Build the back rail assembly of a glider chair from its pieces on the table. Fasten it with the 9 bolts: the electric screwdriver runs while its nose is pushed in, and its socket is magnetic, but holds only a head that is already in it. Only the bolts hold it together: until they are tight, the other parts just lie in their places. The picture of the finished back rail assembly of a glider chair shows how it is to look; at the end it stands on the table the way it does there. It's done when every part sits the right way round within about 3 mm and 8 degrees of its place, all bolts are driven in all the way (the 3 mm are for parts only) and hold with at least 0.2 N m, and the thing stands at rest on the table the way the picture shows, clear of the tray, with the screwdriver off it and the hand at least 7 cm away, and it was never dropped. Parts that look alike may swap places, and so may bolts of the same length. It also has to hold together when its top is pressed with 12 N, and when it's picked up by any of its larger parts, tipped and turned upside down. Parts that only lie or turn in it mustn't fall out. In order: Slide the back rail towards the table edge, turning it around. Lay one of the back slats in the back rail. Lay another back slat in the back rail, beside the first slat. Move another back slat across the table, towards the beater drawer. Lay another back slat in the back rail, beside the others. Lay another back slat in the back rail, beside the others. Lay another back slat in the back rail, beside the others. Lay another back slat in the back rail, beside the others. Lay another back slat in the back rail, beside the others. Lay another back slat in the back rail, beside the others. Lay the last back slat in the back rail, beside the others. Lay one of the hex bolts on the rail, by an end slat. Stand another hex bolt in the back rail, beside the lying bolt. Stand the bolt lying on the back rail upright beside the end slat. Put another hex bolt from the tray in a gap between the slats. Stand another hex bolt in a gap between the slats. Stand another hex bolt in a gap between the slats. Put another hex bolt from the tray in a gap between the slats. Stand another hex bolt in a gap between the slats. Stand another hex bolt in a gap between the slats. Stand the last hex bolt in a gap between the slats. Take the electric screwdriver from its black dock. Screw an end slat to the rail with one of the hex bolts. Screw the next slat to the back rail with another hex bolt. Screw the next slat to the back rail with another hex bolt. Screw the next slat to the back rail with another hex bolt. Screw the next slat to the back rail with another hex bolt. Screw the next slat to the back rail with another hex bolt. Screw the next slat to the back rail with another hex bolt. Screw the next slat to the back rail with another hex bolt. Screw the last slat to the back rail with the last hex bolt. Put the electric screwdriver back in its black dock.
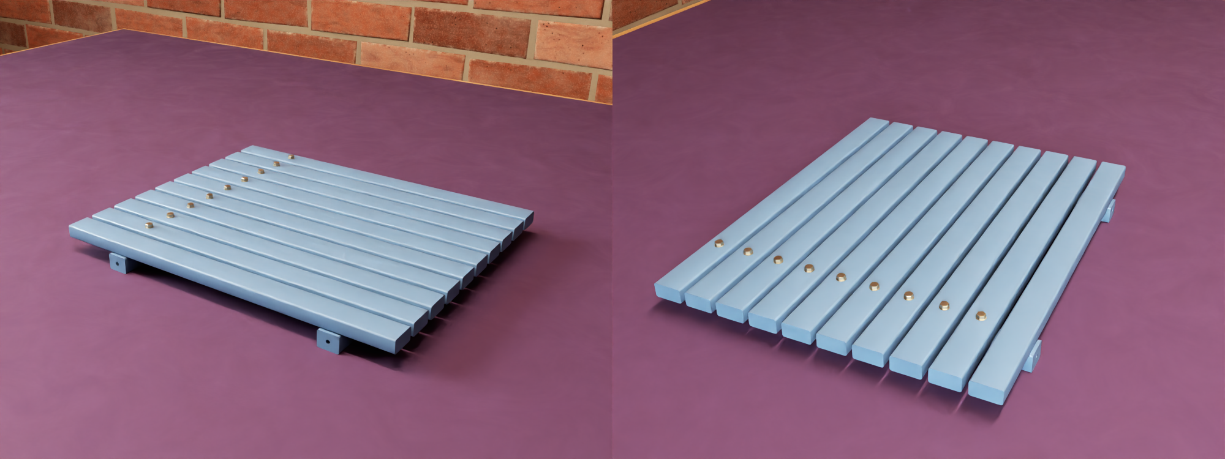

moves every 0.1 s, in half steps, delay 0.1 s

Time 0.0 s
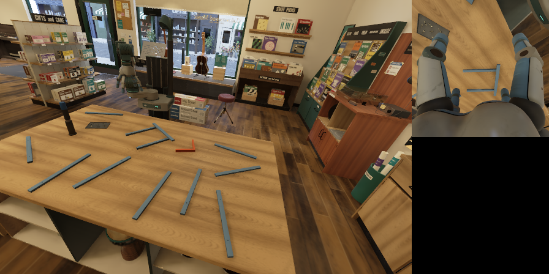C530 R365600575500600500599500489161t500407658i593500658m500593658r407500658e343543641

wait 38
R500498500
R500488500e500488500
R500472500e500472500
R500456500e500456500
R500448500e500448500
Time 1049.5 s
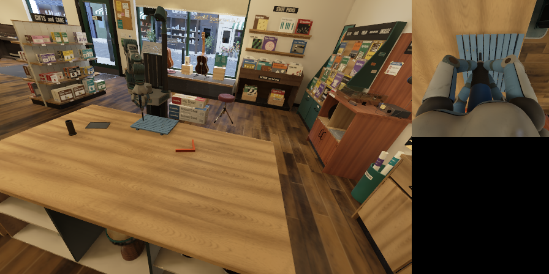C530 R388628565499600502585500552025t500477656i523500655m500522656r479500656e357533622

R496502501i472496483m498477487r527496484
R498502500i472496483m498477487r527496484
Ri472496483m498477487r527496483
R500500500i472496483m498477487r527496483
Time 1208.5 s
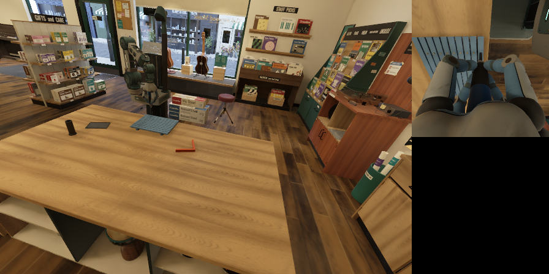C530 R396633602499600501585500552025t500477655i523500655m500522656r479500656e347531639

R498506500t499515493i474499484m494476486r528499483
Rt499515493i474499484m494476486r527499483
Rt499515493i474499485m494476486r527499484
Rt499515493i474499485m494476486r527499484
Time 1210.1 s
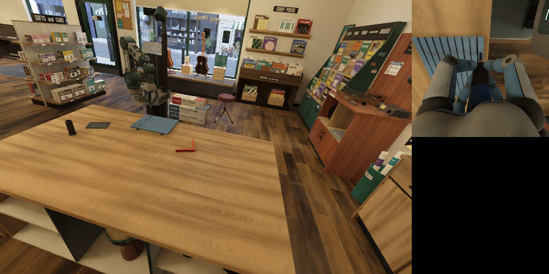C530 R396633602499600501585500552025t500477655i523500655m500522656r479500656e347531639

Rt499515493i473499484m494476486r527499483
Rt499515493i473499484m494476486r527499483
Rt499515493i473499484m494476486r528499483
Rt499515493i473499484m494476486r528499483
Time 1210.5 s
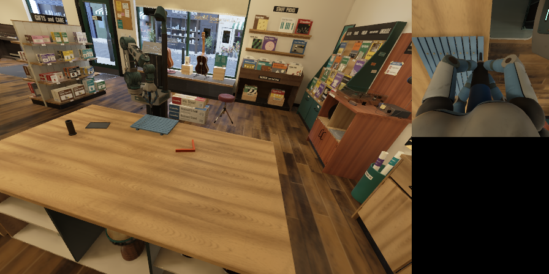C530 R396633602499600501585500552025t500477655i523500655m500522656r479500656e347531639

Rt499515493i473499484m494476486r527499483
R498506500t499515493i473499484m494476486r527499483
R498496500t499515493i473499484m495476486r528499483
R498486500t499515493i473499484m495476486r528499483
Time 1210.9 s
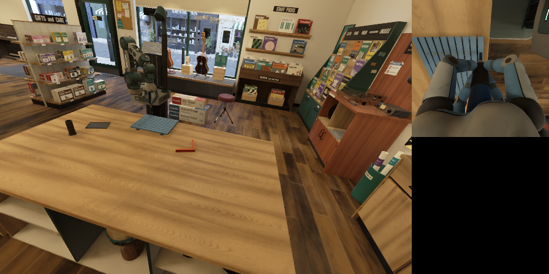C530 R396633602499600501585500552025t500477655i523500655m500522656r479500656e346531639

R498486500t499515493i473499484m495476486r528499483
R500490500t499515493i473499484m495476486r528499483
Rt499515493i473499484m495476486r528499483
Rt499515493i473499484m495476486r528499483
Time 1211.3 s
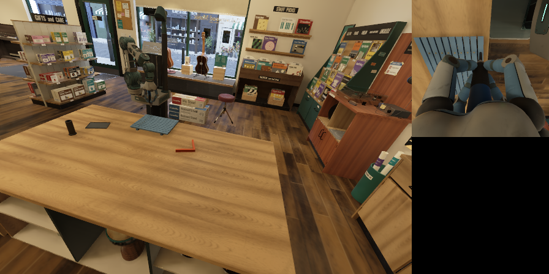C530 R395630602499600500585501552025t500477656i523500655m500522656r479500656e345531640

Rt499515493i473499484m495476486r528499483
Rt499515493i473499484m495476486r528499483
Rt499515493i473499484m495476486r528499483
Rt499515493i473499484m495476486r528499483
Rt499515493i473499484m495476486r528499483
Rt499515493i473499484m495476486r528499483
Rt499515493i473499484m495476486r528499483
Rt499515493i473499484m495476486r528499483
Rt499515493i473499484m495476486r528499483
Rt499515493i473499484m495476486r528499483
Rt499515493i473499484m495476486r528499483
Rt499515493i473499484m495476486r528499483
Rt499515493i473499484m495476486r528499483
R500500500t499515493i473499484m495476486r528499483
R500502498t499515493i473499484m495476486r528499483
R500504498t499515492i473499484m495476486r528499483
R500506500t499515492i473499484m495476486r528499483
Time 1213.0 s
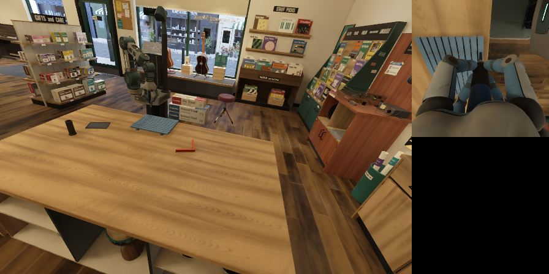C530 R396631601499600500585501552025t500477656i523500655m500522656r479500656e346531639

R500506500t499515493i473499484m495476486r528499483
R500506500t499515493i473499484m495476486r528499483
R500506500t499515493i473499484m495476486r527499483
Rt499515493i473499484m495476486r527499483
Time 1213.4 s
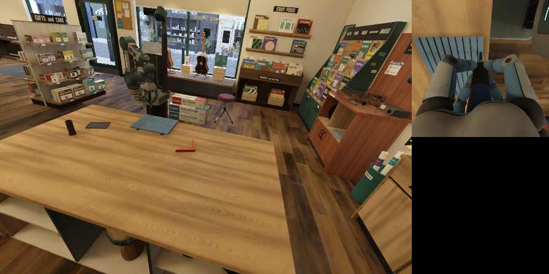C530 R396632601499600500585501552025t500477655i523500655m500522656r479500656e346531639

Rt499515493i473499484m495476486r527499483
R498506500t499515492i473499484m495476486r527499483
Rt499515492i473499484m495476486r527499483
R500506500t499515493i473499484m495476486r527499483
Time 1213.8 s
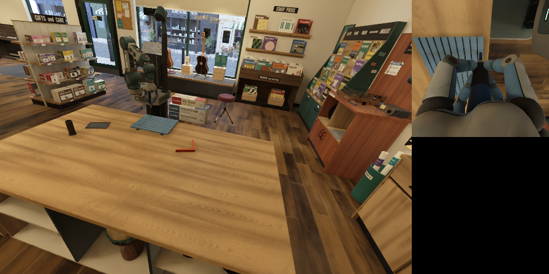C530 R396632601499600500585501552025t500477655i523500655m500522656r479500656e346531639

Rt499515493i473499484m495476486r527499483
R500506500t499515493i473499484m495476486r527499483
Rt499515493i473499484m495476486r527499484
Rt499515493i473499484m495476486r527499484
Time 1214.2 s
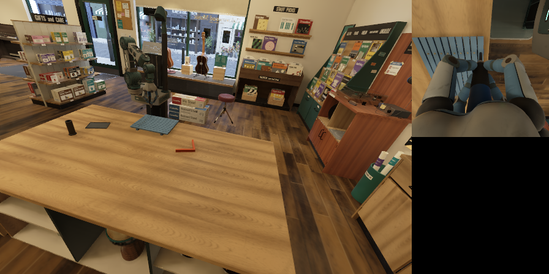C530 R396633601499600500585501552025t500477655i523500655m500522656r479500656e347531639

R500506500t499515493i473499484m495476486r527499484
Rt499515493i473499484m495476486r527499484
R500506500t499515493i473499484m495476486r527499484
Rt499515493i473499484m495476486r527499484
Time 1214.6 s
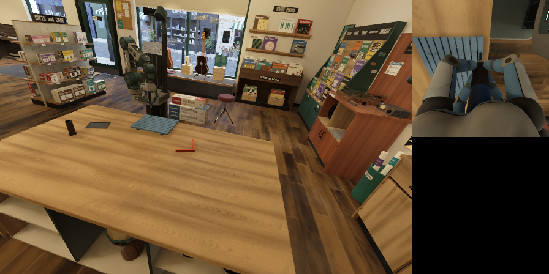C530 R396633602499600500585501552025t500477655i523500655m500522656r479500656e347531639

R498506500t499515493i473499484m495476486r527499484
Rt499515493i473499484m495476486r527499484
R500506500t499515493i473499484m495476486r527499484
R500508500t499515493i473499484m495476486r527499484
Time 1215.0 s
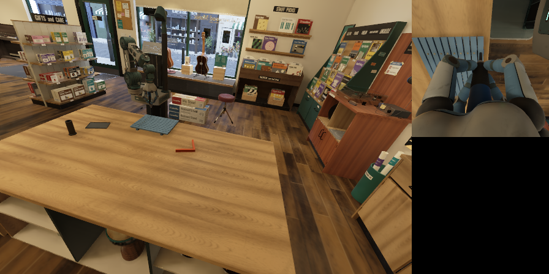C530 R396633602499600500585501552025t500477655i523500655m500522656r479500656e347531639

Rt499515493i473499484m495476486r527499484
Rt499515493i473499484m495476486r527499484
Rt499515493i473499484m495476486r527499484
Rt499515493i473499484m495476486r527499484
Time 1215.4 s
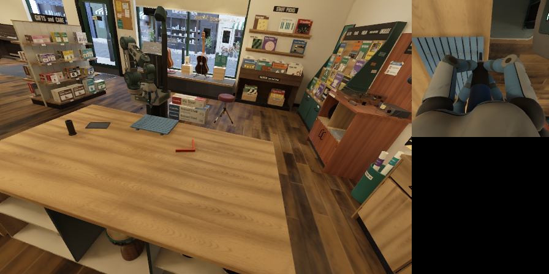C530 R396633602499600500585501552025t500477655i523500655m500522656r479500656e347531638

Rt499515493i473499484m495476486r527499484
Rt499515493i473499484m495476486r527499484
Rt499515493i473499484m495476486r527499484
Rt499515493i473499484m495476486r527499484
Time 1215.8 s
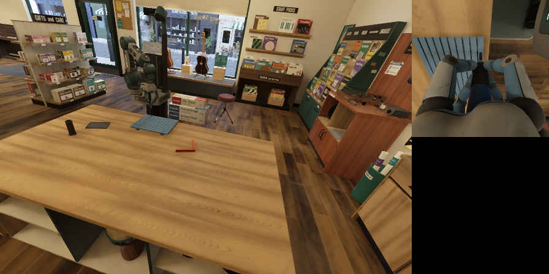C530 R396633602499600500585501552025t500477655i523500655m500522656r479500656e347531638

Rt499515493i473499484m495476486r527499484
Rt499515493i473499484m495476486r527499484
Rt499515493i473499484m495476486r527499484
Rt499515493i473499484m495476486r527499484
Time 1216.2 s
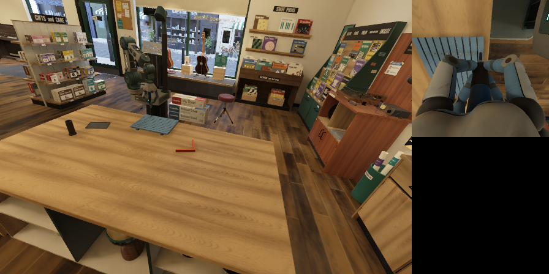C530 R396633602499600500585501552025t500477655i523500655m500522656r479500656e347531638

Rt499515493i473499484m495476486r527499484
Rt499515493i473499484m495476486r527499484
Rt499515493i473499484m495476486r527499484
Rt499515493i473499484m495476486r527499484
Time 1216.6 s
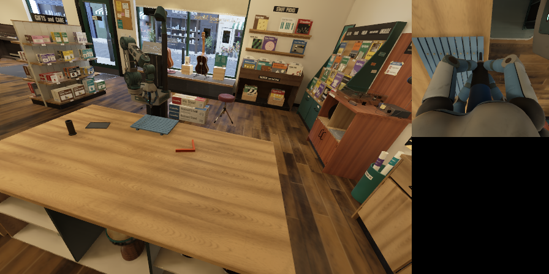C530 R396634602499600500585501552025t500477655i523500655m500522656r479500656e347531638

Rt499515493i473499484m495476486r527499484
Rt499515493i473499484m495476486r527499484
Rt499515493i473499484m495476486r527499484
Rt499515493i473499484m495476486r527499484
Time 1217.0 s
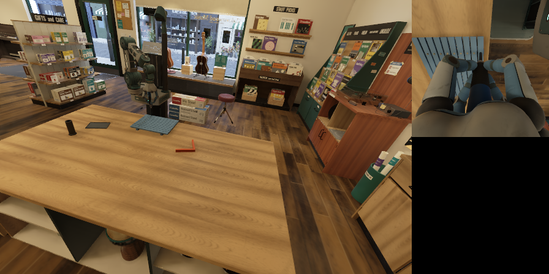C530 R396634602499600500585501552025t500477655i523500655m500522656r479500656e347531638

R498506500t499515493i473499484m495476486r527499484
Rt499515493i473499484m495476486r527499484
R498506499t499515493i473499484m495476486r527499484
Rt499515493i473499484m495476486r527499484
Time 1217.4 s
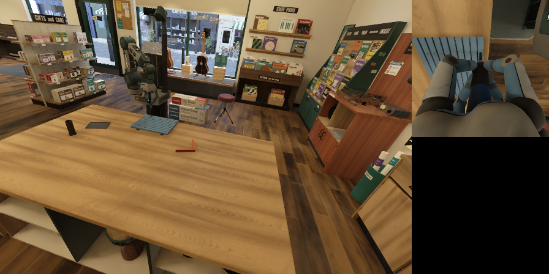C530 R396634602499600500585501552025t500477655i523500655m500522656r479500656e347531638

R500506500t499515493i473499484m495476486r527499484
Rt499515493i473499484m495476486r527499484
R498506500t499515493i473499484m495476486r527499484
Rt499515493i473499484m495476486r527499484
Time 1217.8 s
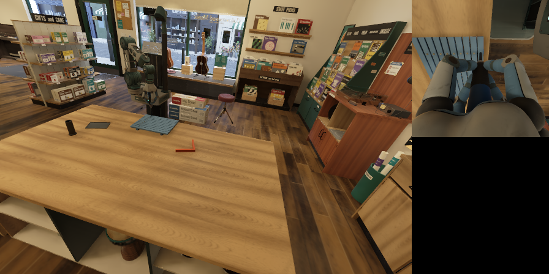C530 R396634602499600500585501552025t500477655i523500655m500522656r479500656e347531638

R498506500t499515493i473499484m495476486r527499484
Rt499515493i473499484m495476486r527499484
R500508500t499515493i473499484m495476486r527499484
Rt499515493i473499484m495476486r527499484
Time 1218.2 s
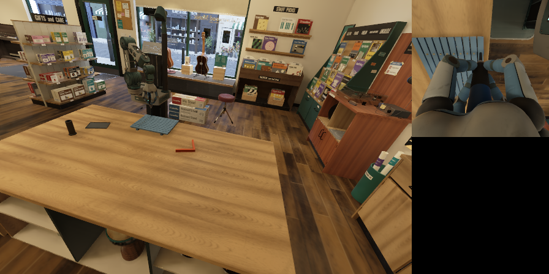C530 R395634602499600500585501552025t500477655i523500655m500522656r479500656e347531638

Rt499515493i473499484m495476486r527499484
Rt499515493i473499484m495476486r527499484
Rt499515493i473499484m495476486r527499484
Rt499515493i473499484m495476486r527499484
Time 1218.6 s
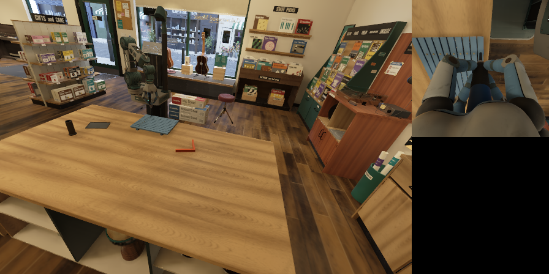C530 R396634602499600500585501553025t500477655i523500655m500522656r479500656e347531638

Rt499515493i473499484m495476486r527499484
R498508499t499515493i473499484m495476486r527499484
Rt499515493i473499484m495476486r527499484
Rt499515493i473499484m495476486r527499484
